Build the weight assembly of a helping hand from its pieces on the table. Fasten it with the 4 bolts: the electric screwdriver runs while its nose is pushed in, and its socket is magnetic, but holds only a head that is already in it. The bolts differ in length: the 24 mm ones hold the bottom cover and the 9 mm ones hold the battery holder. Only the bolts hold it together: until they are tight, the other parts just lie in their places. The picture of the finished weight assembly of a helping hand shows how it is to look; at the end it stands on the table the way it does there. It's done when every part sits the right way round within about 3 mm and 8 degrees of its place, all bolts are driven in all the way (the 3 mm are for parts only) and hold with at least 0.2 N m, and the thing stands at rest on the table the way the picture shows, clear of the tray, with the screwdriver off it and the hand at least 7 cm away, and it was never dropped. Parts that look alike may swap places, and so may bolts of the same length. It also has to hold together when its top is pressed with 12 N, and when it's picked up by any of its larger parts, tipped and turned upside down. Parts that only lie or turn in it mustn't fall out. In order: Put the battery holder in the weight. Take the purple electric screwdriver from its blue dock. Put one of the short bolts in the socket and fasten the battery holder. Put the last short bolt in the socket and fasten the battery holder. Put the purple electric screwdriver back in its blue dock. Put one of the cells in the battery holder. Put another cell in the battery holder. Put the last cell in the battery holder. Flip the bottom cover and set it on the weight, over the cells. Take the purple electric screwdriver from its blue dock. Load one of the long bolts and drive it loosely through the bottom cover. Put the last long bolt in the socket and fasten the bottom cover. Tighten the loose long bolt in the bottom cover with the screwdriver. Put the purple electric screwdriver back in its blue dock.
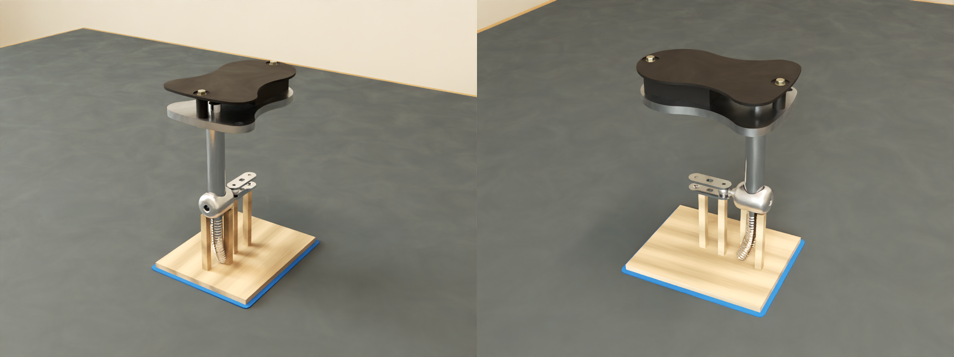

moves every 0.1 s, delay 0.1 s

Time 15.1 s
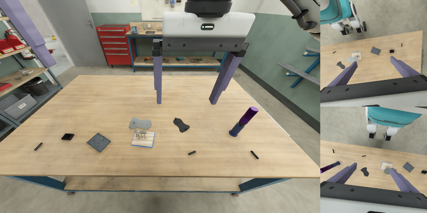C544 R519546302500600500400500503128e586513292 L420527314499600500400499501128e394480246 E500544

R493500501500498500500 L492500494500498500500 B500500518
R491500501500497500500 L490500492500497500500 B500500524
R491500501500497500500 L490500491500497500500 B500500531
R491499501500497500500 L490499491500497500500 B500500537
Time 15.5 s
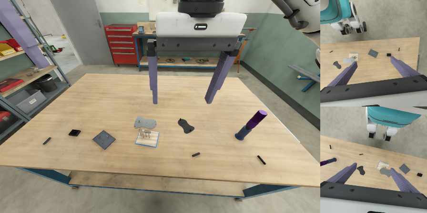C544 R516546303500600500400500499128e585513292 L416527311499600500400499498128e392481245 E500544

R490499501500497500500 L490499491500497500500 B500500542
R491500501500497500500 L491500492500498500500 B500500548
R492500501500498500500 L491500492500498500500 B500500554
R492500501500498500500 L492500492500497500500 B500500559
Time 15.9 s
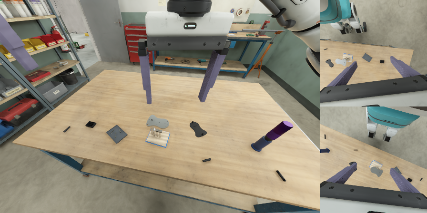C544 R512546304500600500400500495128e582512292 L412527307499600500400499494128e389483243 E500544

R492500500501498500500 L492500492500497500500 B500500563
R493500500501498500500 L493500493 B500500567
R494500500500498500500 L494499493499498500500 B500500571
R494500501500498500500 L494500494 B500500574
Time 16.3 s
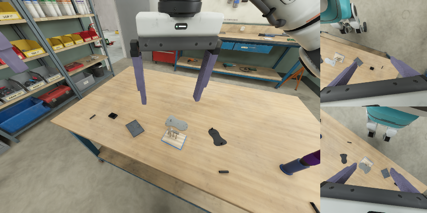C544 R509546304500600500400500492128e579512292 L409527304499600500400499491128e387485240 E500544

R495500500500498500500 L495500495500499500500 B500500577
R495499500 L496500495500499501500 B500500579
R496499500500499500500 L496499495500498501500 B500500581
R497500500 L497499497 B500500582
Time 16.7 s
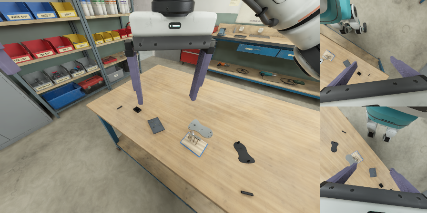C544 R507546304500600500401500490128e577512292 L407527302499600500401499488128e385486239 E500544

R498500500501499500500 L498500498 B500500582
R499500500 L499500498 B500500583
B500500583
B500500581
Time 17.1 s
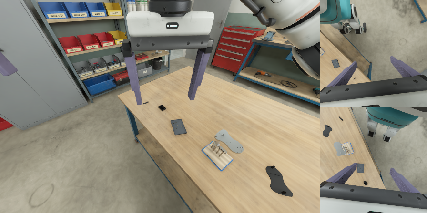C544 R506546304501600501401501489128e576511292 L406527301499600500401499487128e385486238 E500544

L501500501 B500500579
R502500500 L502500502 B500500578
R503500499500501501500 L502500502 B500500576
R503500499 L503500503500501500500 B500500572
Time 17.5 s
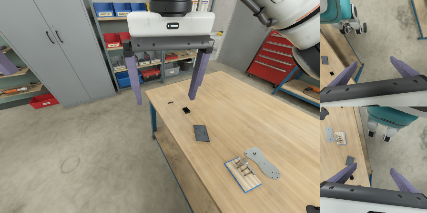C544 R506546304501600501401501489128e576511292 L406527302499600500401499487128e385486238 E500544

R504500500500501500500 L504499504500502500500 B500500568
R505500500500502500500 L505500505 B500500564
R506500500500502500500 L506500506500501500500 B500500560
R506500500500502500500 L506499506500502500500 B500500556
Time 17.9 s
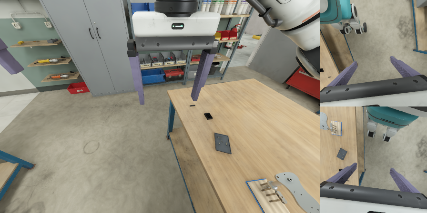C544 R508546304500600500400500491128e578512293 L408527303499600500401499489128e386485239 E500544

R506500499500502500500 L506500506500502500500 B500500550
R507500499500502500500 L507500507500502500500 B500500544
R509500500500502500500 L508500508500503500500 B500500539
R509500500500502500500 L509500508500503500500 B500500533
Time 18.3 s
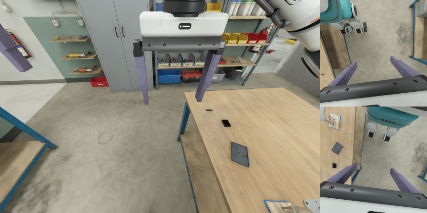C544 R511546304500600500400500494128e580512293 L411527306499600500400499493128e388484240 E500544

R508500499500503500500 L509500508500502500500 B500500526
R509500499500503500500 L510500509500503500500 B500500520
R510500499500503500500 L510500509500503500500 B500500514
R510500499500503500500 L510500509500503501500 B500500507
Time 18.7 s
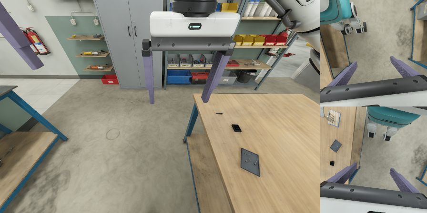C544 R515546303500600501400500498128e582512293 L415527310499600500400499497128e390482243 E500544

R509500498500503500500 L510500508500503500500 B505500501
R508500498 L510499507500502500500 B518500499
R505501501499502500500 L506501507500501500500 B533500500
R502502504 L502502507500501500500 B540500500
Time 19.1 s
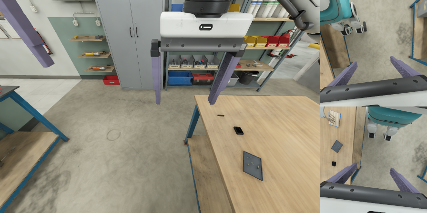C544 R519546303500600501400500502128e585513292 L419526313499600500400499501128e393481245 E500544

R501501503 L500502504 B536500500
B521500500
R500498496 B506500499
R501498496 L502498497 B498500494
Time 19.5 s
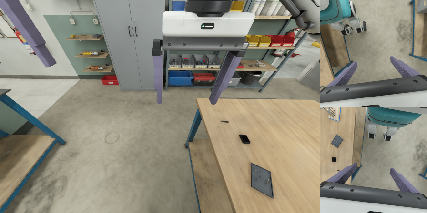C545 R519546302500600499400500503128e586513291 L420527314499600499400499501128e394480245 E500544

R504499497501501500500 L505499502500501500500 B498500487
R508501500500502500500 L509500508500503500500 B499500479
R510501500500503500500e510498495 L511500510500503500500 B500500472
R510500497500503500500 L512500508500503500500 B500500465
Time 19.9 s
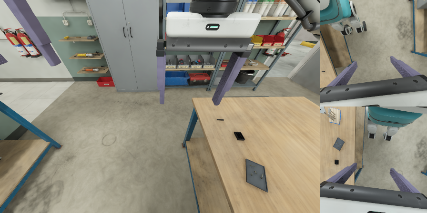C544 R522546302500600500400500505128e587513293 L423527316499600500400499504128e395480247 E500544

R510499496500503500500 L512500507500503500500 B500500459
R510500498500503500500 L511500508500503500500 B500500453
R509501499500503500500 L510500508500503500500 B501500447
R508500498500503500500 L510500507501503500500 B501500442
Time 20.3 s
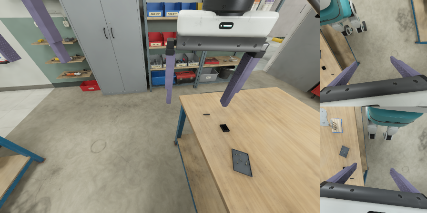C544 R526545301500600501400500510128e590513292 L427526319499600499400499509128e398478250 E500544

R508500498499503500500 L510500507501502500500 B500500437
R508500497 L509500506500502500500 B500500433
R507500497500502500500e508497496 L509500505500502500500 B500500429
R506500498 L508500505500502500500e501501507 B500500425
